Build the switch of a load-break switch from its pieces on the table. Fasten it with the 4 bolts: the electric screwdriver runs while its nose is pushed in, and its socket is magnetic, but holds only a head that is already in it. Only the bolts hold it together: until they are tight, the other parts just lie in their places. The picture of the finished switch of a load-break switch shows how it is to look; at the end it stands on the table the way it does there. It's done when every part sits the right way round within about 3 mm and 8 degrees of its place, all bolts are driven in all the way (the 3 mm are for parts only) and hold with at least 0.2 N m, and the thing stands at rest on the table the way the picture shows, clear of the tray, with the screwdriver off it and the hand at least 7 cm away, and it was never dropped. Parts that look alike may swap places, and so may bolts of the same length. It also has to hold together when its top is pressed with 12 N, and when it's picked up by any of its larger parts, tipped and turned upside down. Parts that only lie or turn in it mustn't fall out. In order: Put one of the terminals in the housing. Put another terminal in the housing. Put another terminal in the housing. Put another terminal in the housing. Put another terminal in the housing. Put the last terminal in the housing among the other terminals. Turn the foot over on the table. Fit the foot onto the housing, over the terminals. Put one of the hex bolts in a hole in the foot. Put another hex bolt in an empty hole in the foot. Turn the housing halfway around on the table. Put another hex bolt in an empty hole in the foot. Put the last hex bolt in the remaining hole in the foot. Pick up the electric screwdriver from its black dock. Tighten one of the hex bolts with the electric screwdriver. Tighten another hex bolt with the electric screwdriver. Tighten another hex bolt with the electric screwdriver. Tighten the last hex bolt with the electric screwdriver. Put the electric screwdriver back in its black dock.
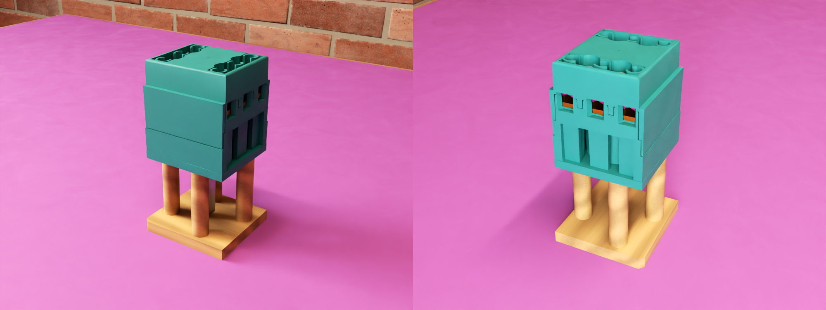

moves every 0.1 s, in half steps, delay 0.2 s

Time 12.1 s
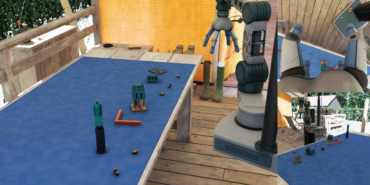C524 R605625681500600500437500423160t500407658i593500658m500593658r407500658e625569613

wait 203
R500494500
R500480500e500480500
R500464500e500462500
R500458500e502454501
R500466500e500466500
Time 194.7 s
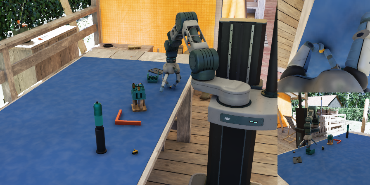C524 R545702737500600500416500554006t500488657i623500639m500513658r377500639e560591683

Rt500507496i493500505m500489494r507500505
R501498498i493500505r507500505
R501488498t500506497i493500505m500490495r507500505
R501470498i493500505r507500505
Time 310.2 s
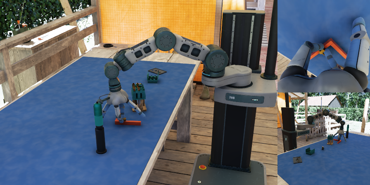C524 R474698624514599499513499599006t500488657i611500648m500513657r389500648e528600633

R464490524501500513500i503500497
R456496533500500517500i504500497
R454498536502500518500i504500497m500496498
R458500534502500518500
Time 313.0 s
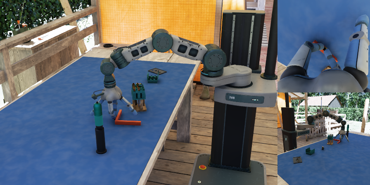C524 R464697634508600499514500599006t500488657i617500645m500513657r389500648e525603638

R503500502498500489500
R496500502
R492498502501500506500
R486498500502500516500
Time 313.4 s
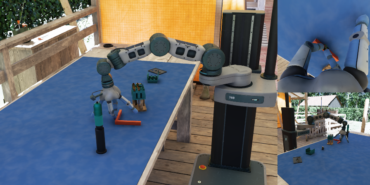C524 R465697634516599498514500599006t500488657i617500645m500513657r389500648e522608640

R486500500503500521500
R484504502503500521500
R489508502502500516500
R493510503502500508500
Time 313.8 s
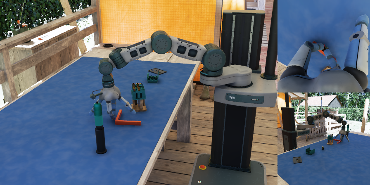C524 R462697634505600499514500599006t500488657i617500645m500513657r389500648e524605639

R497512501
hold
hold
hold
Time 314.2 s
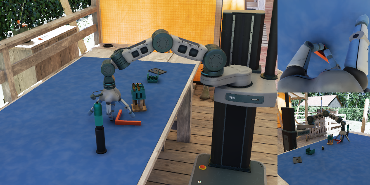C524 R460700634500600500514500599006t500488657i617500645m500513657r389500648e525603638

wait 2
Rt500502499m500498499
Rt500501500m500499500
Rt500498500m500502500
Rt500496500m500504500
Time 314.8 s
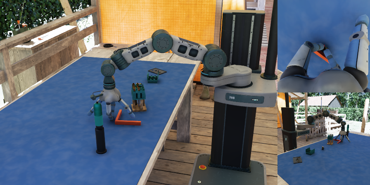C524 R460700634500600500514500599006t500488657i617500645m500513657r389500648e525603638

Rt500491500i501500499m500508500r498500498
Rt500491500i504500496m500508500r492500495
Rt500494500i506500495r490500493
Rr491500493
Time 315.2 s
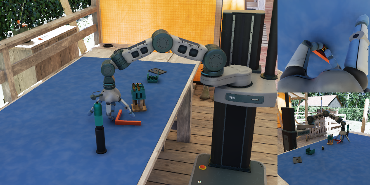C524 R460699634500600500514500599018t500482657i617500644m500518657r388500648e525603638

Ri504500496r494500495
hold
Rr497500498
hold
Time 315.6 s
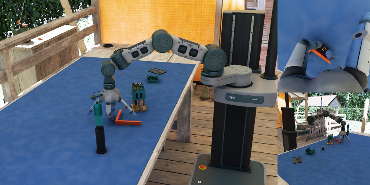C524 R460699634500600500514500599026t500478657i623500639m500523657r378500640e525603638

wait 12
R499500502500504500500
R499502502500506500500
R499502502500506500500
hold
hold
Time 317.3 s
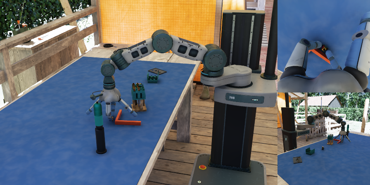C524 R460700634500600500516500599026t500478657i624500639m500523657r376500639e525604638

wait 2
Rt500505500m500495500
hold
Rt500505500m500495500
Rt500505500m500495500
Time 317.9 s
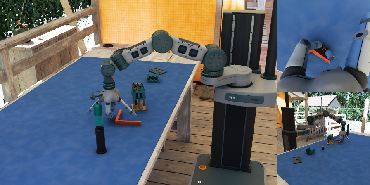C524 R460700634500600500517500599021t500480657i624500639m500521658r376500639e525604638

Rt500505500m500495500
Rt500505500m500495500
Rt500505500m500495500
Rt500500499m500497500
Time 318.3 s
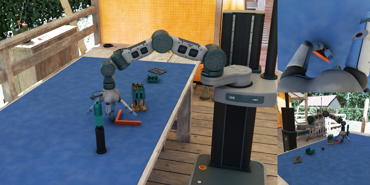C524 R460700634500600500517500599009t500486657i624500639m500515658r376500638e525604638

Rt500503498i499500501m500495497r501500501
Ri497500503r503500503
Rt500504499i496500504m500495497r505500504
Ri496500504r505500504
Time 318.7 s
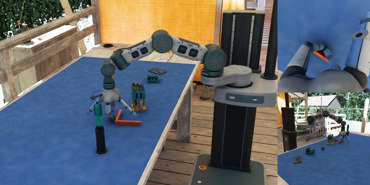C524 R460700634500600500517500599006t500487657i623500639m500513658r377500639e525604638

Ri496500503r504500503
Rr506500505
Rr506500505
Ri495500503
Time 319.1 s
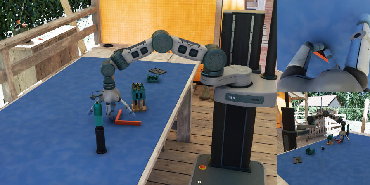C524 R460700634500600500517500599005t500488657i618500643m500513657r382500643e525604638

Ri494500504r500500499
Rr497500498
R500492500r498500499
R499480502r503500502
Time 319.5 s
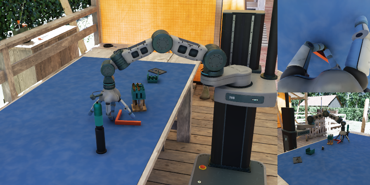C524 R460700634500600500517500599005t500488657i613500647m500513657r387500647e525604638

R500460500r501500500
R501442498r499500499
R501424496r501500501
R502410497
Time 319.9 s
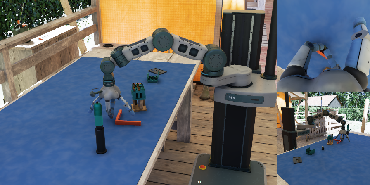C524 R460694634500600500517500599005t500488657i612500648m500513657r387500647e526602638

R502402497
R502398497r499500499
R513402509500498500500r497500498
R531412528501494498500e535442519
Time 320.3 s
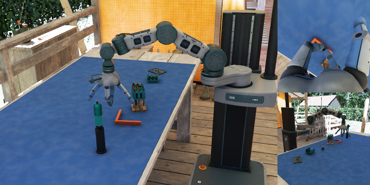C524 R460675634499600500517500599005t500488657i612500648m500513657r388500648e530594638

R551438554501492498500r500500499
R563472571498488499500r499500499
R569494576498486499500
R569500573501486498500r503500502
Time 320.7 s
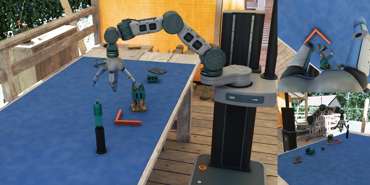C524 R468660641499600500513500599005t500488657i612500648m500513657r386500646e537582641

R568500570501486498500
R571502570501488498500
R575502572501488498500
R576500570501486498500
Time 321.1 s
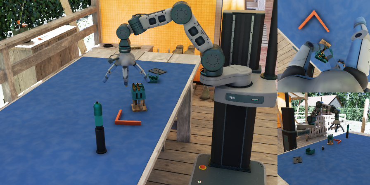C524 R482660656499600500502500600005t500488657i612500648m500513657r388500647e549572646

R567498565501488498500
R554496556501490498500
R539496543499492497500
R526496532
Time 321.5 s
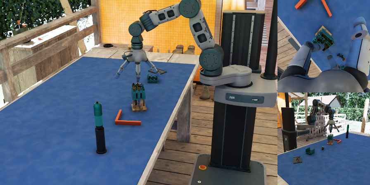C524 R496660670499600500493500600005t500488657i612500648m500513657r388500648e559566651

R517498518501498498500
R507498507
hold
hold
